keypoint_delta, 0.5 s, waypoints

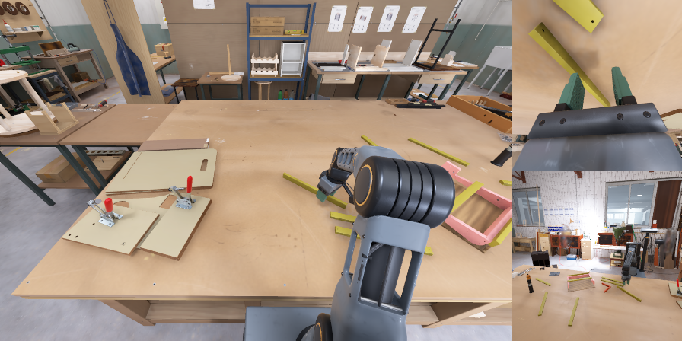R 279 549 504, -7 99 11, -82 0 -57, 46. Base. Camera 1383, 0 64 76, 100 0 0

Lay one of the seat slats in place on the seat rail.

R480520603504502487527501462 B500500500
